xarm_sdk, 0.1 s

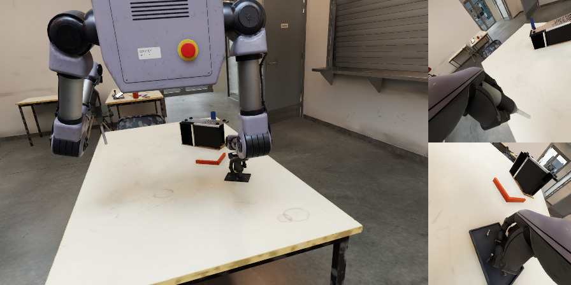R 396 -260 1, -4 2 -100, 98 18 -3, 4, tips 15 33 109, 22 59 109, 5 43 74, -11 40 66, -27 37 59. L 478 329 360, 0 0 -100, -100 0 0, 23, tips 15 -20 124, 22 -61 125, 5 -55 124, -12 -43 55, -28 -40 50. Base. Camera -757 -3 591, 94 -13 -33, -16 -98 -7
right.set_servo_cartesian([396.4, -259.9, 0.6, -178.1, -1.6, 100.0])
right.set_gripper_position(34)
right.move_thumb(15.3, 32.5, 108.7)
right.move_index(22.0, 59.2, 109.5)
right.move_middle(5.0, 43.4, 74.0)
right.move_ring(-11.3, 40.2, 66.2)
right.move_little(-27.0, 37.4, 59.3)
left.set_servo_cartesian([477.6, 329.4, 359.8, 179.8, -0.1, -89.8])
left.set_gripper_position(204)
left.move_thumb(15.0, -20.3, 123.9)
left.move_index(21.7, -61.2, 125.3)
left.move_middle(5.0, -55.4, 124.1)
left.move_ring(-11.8, -43.4, 55.4)
left.move_little(-27.7, -40.0, 50.5)
base.move(0.0, 0.0, 0.0)

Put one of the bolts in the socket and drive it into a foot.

right.set_servo_cartesian([396.5, -259.9, -1.5, -178.2, -1.6, 100.1])
right.set_gripper_position(0)
right.move_thumb(15.9, 36.0, 108.2)
right.move_index(22.0, 55.7, 109.0)
right.move_middle(5.0, 43.5, 74.1)
right.move_ring(-11.4, 40.4, 66.3)
right.move_little(-27.0, 37.4, 59.7)
left.set_servo_cartesian([477.6, 329.6, 360.8, 179.8, -0.1, -89.8])
left.set_gripper_position(74)
left.move_thumb(20.6, -59.1, 109.8)
left.move_index(19.7, -34.1, 111.3)
left.move_middle(5.0, -49.2, 121.2)
left.move_ring(-11.6, -43.5, 55.4)
left.move_little(-27.3, -39.2, 51.2)
base.move(0.2, -0.1, 0.0)
